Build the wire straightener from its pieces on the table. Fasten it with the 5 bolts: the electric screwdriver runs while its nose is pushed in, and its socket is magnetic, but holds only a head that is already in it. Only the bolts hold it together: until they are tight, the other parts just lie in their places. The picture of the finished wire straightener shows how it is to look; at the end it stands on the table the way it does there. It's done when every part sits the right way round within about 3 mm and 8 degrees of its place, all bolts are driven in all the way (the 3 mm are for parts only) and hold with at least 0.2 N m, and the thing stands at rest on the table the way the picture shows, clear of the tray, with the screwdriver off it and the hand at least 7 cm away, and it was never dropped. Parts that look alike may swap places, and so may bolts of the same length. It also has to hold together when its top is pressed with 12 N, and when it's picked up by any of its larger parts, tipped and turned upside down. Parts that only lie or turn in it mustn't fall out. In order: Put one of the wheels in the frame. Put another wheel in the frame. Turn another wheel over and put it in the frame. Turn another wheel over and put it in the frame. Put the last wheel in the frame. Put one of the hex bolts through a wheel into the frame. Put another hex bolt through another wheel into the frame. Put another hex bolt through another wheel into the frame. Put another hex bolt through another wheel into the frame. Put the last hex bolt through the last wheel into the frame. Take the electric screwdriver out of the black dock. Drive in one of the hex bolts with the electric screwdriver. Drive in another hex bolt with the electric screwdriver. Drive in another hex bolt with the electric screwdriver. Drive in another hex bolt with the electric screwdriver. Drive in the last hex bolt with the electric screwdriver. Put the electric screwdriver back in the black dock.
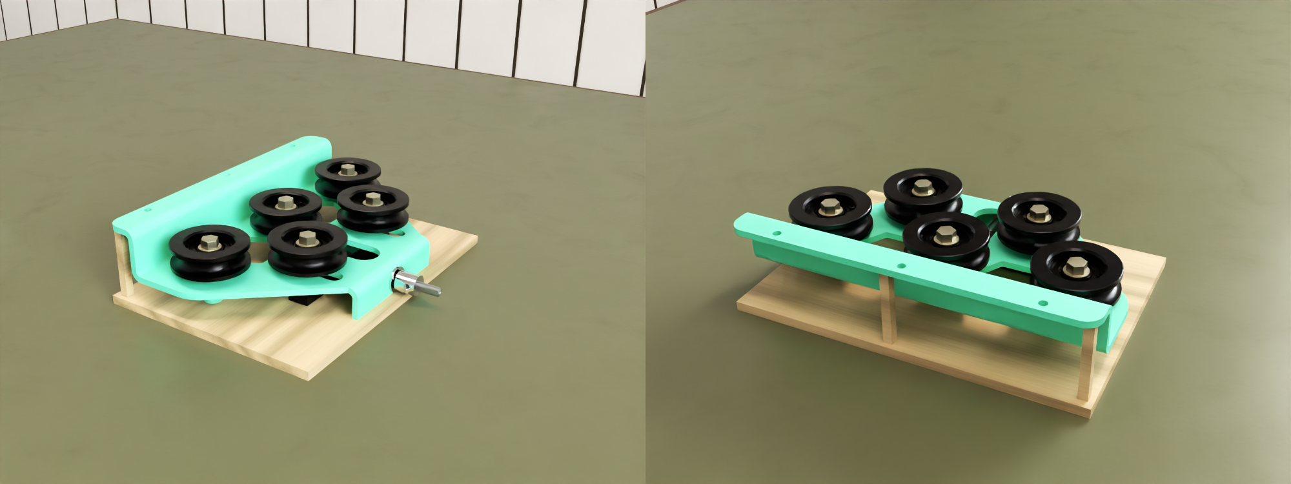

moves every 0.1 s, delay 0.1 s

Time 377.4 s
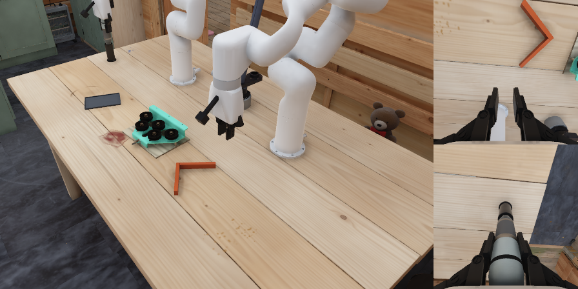C538 R363662687500600501431499573036e455563647 L505658467500600500431500572024e594571519

R500501498499500500526
hold
hold
R500500499
hold
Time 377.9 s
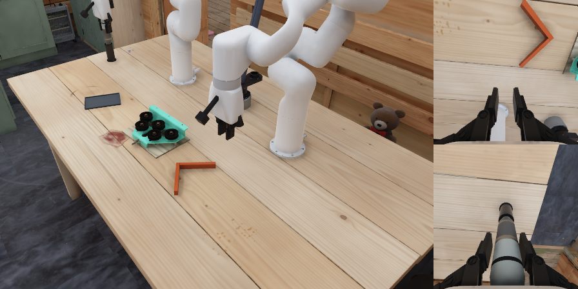C538 R363662686500600501431500572045e452562643 L505658467500600500431500572024e594571519

hold
R500499500
R500496500
R500490500
R499480500
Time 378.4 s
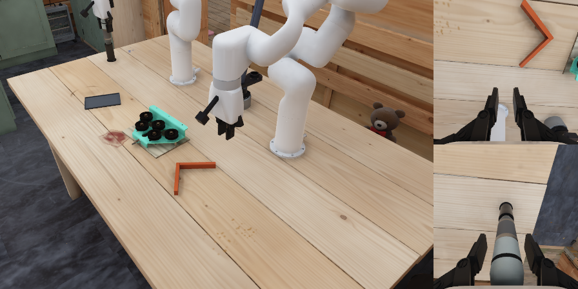C538 R363661687500600500431500573062e453562643 L505658467500600500431500572024e594571519

R499469500
R499461500
R500457500500500499527e515502510
R500458499
R500464500
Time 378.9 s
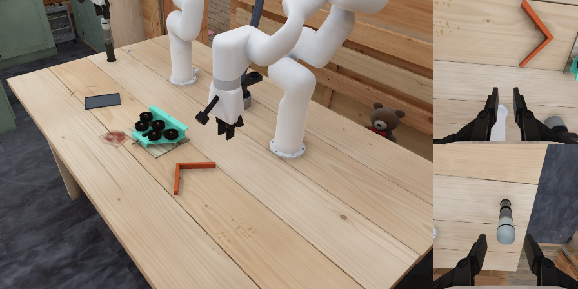C538 R363643686500600500431500573062e460563647 L505658467500600500431500572024e594571519

R500476500
R500484501
hold
R500497500
hold
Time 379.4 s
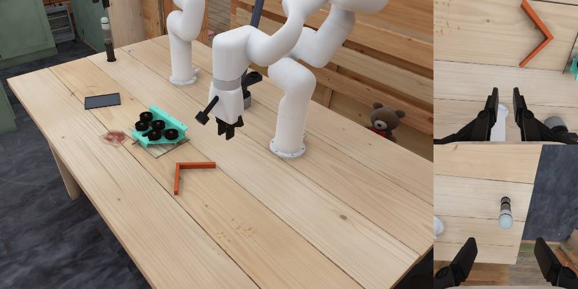C538 R363634687500600500431500573089e462563648 L505658467500600500431500572024e594571519

R500500500
hold
hold
hold
hold
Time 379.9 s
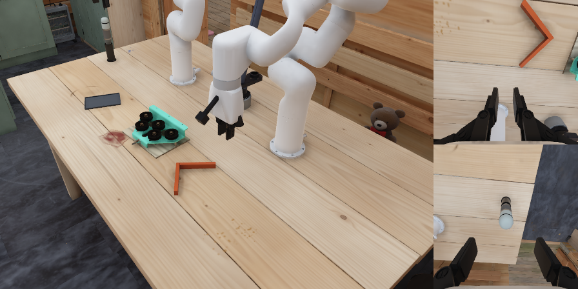C538 R363634687501600500431500573089e462563648 L505658467500600500431500572024e594571519

hold
hold
hold
hold
hold
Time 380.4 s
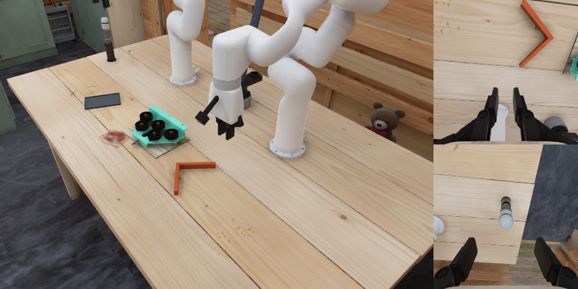C538 R363634687501600500431500573089e462563648 L505658467500600500431500572024e594571519

done
